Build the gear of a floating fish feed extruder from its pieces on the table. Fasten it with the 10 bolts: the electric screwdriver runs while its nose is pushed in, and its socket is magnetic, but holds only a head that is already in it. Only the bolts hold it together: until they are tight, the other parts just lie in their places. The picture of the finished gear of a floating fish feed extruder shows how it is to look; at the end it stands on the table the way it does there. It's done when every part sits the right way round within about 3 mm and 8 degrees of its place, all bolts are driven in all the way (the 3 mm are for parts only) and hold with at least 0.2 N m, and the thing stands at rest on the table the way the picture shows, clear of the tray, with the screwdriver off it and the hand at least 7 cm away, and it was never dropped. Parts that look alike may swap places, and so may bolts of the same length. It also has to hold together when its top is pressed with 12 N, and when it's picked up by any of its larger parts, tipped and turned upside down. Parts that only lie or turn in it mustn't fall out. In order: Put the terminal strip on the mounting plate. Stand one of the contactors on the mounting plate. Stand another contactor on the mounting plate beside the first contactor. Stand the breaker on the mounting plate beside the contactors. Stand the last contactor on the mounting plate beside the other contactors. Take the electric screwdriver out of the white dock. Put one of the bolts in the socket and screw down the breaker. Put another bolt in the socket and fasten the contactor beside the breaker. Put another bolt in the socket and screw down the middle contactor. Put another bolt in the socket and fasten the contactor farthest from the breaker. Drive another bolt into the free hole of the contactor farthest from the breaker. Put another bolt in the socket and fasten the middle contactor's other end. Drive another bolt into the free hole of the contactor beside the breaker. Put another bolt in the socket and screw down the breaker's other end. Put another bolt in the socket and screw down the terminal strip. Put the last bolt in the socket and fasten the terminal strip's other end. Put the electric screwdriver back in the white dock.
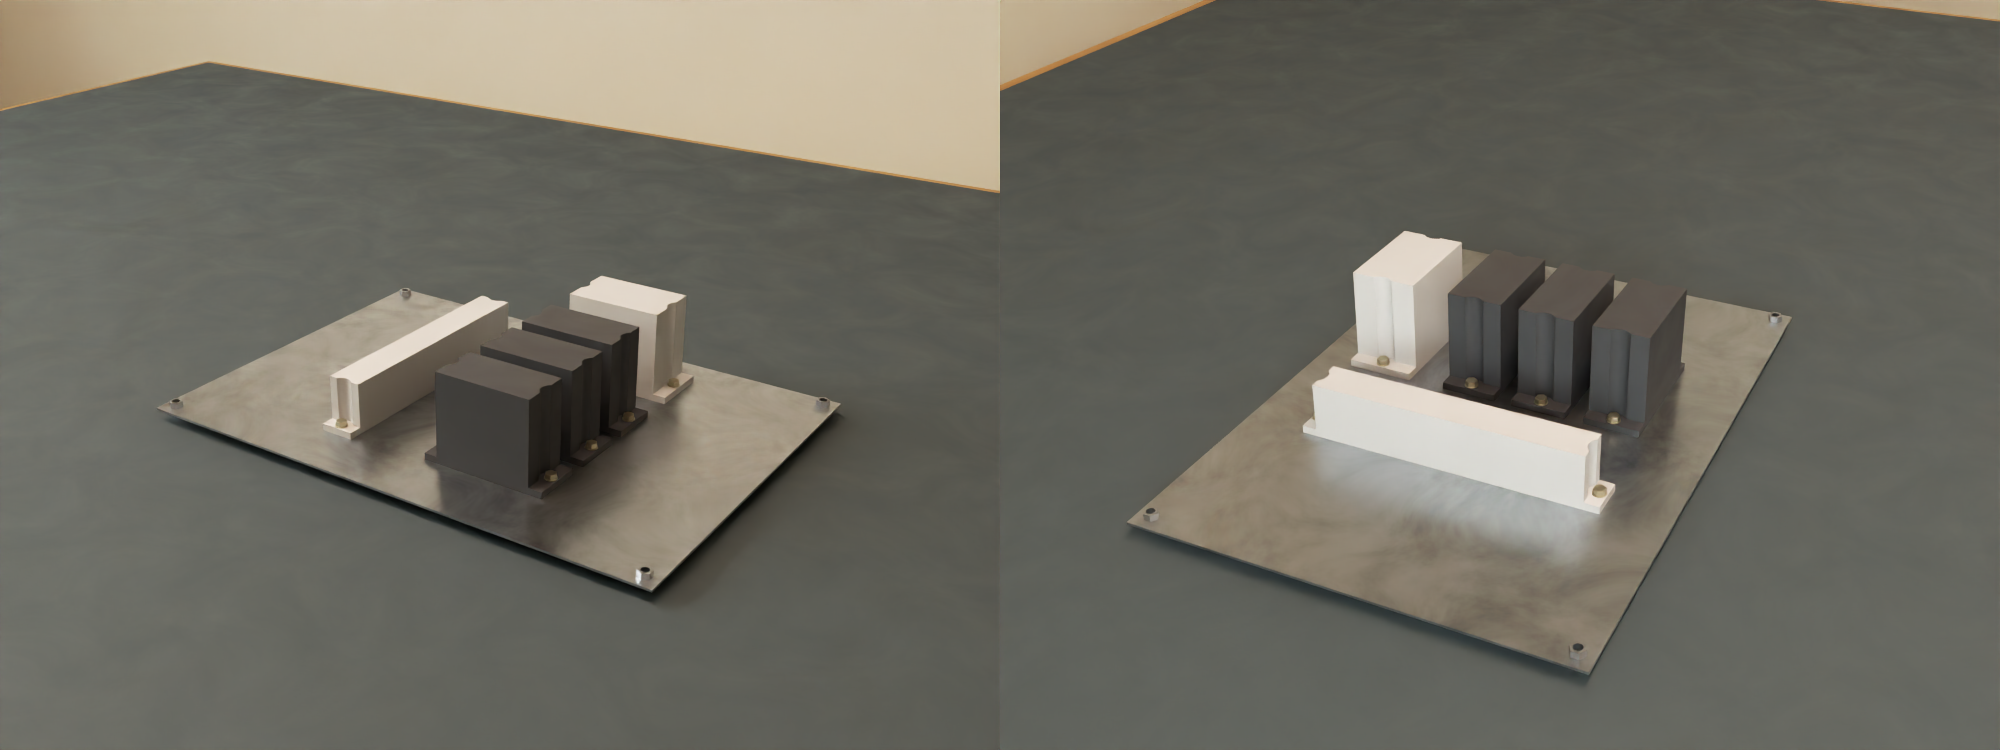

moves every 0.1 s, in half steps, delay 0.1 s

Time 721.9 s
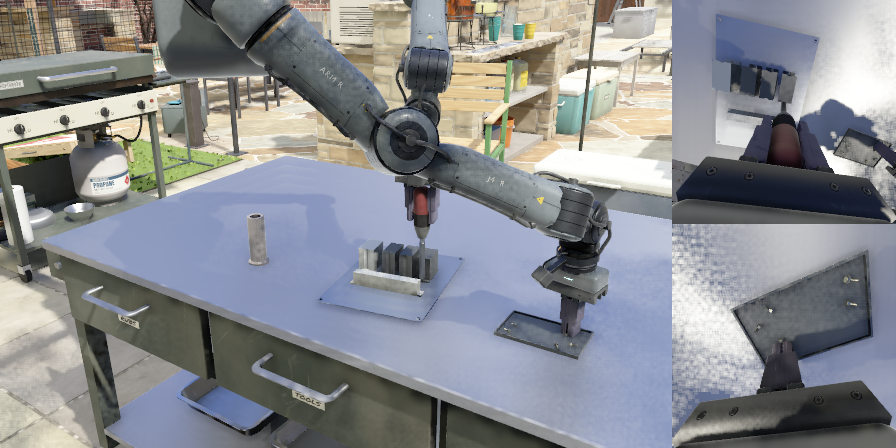C522 R601652494504600504432500573001e522559476 L540616545503600508590500456034e547505600

L500504500
R498492499 L500506500
R500478500
R501470498
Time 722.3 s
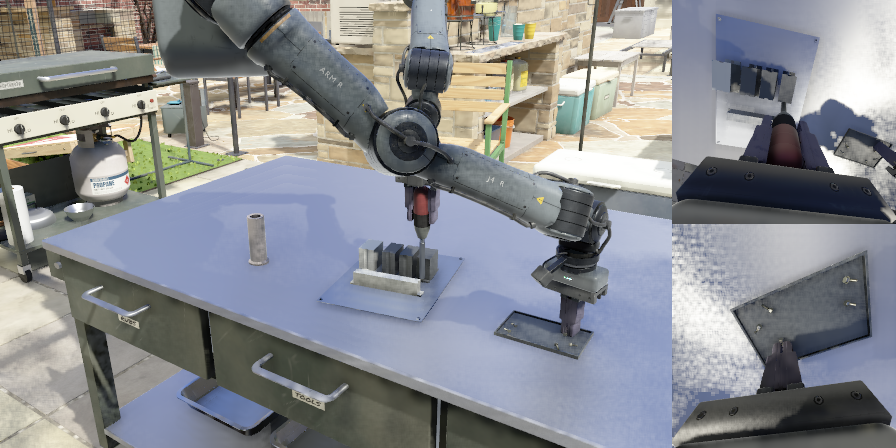C522 R600651494504600504432500573001e521560475 L540616545503600507590500456034e547506600

R500470500
R498470501500498500500 L498506499
R496466501501494498500
R485468500504480491500 L499506498
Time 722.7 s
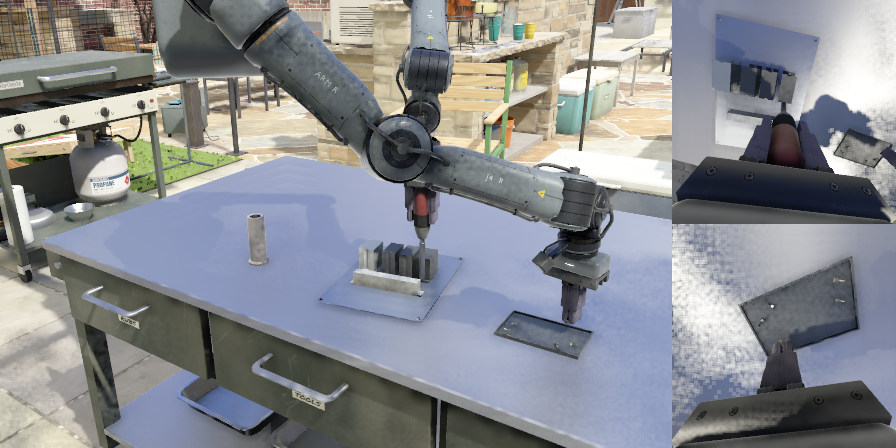C522 R600644494504600504431500572001e518562474 L540617545503600508590500456034e547506600

R473478501508462484500 Le500498494
R463488500509450480500
R461494500509444475500e434538454
R461496500505444472500 L500506500
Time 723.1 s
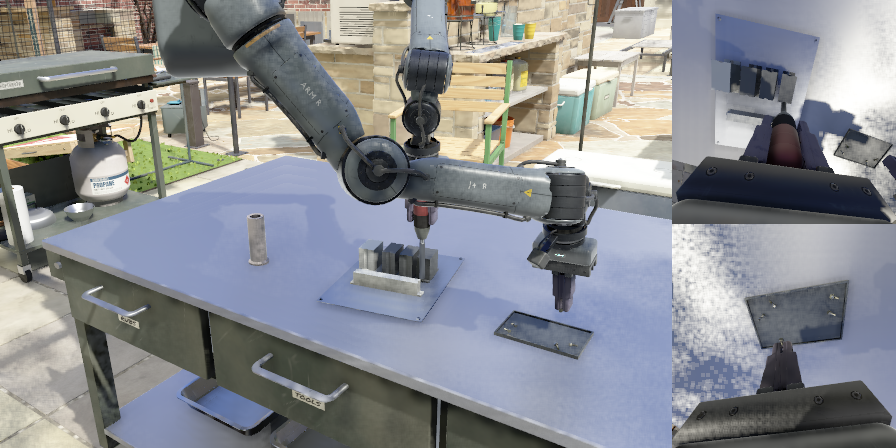C522 R594639494516598512413508548001e506571465 L540617545503600508590500456034e547505599

R458496501504446470500
R460496504502446469500
R459496506500446467500 L500504500
R459494506499448465500
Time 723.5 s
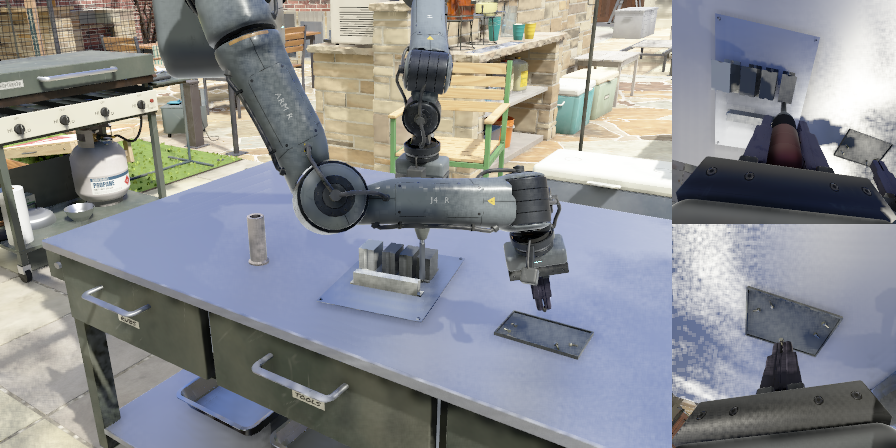C522 R585638495530592524405529509001e490574451 L540617545503600508590500456034e547505599

R458494503497450464500
R458492501493452463500
R459492499492452461500e431486447 L498506499
R459492499490454458500
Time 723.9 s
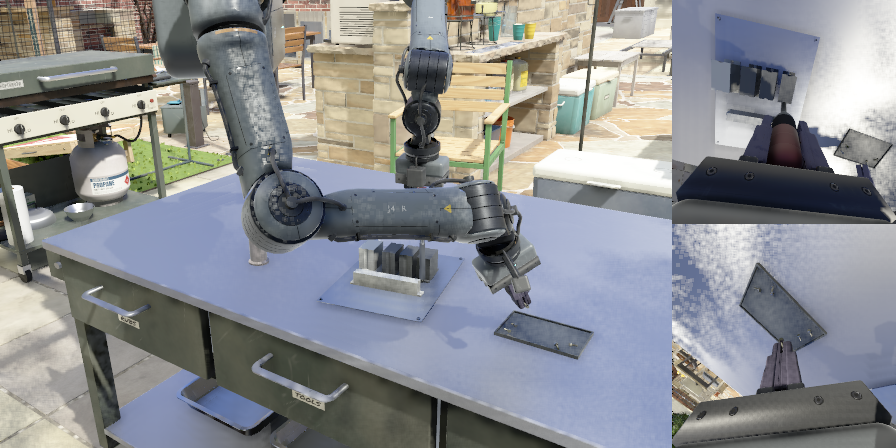C522 R576636496544583534420554472001e475572438 L540617545503600508590501456034e547505599

R460492502488456458500
R460492502487458455500 L500506500
R460492502485460455500
R458492501483462454500
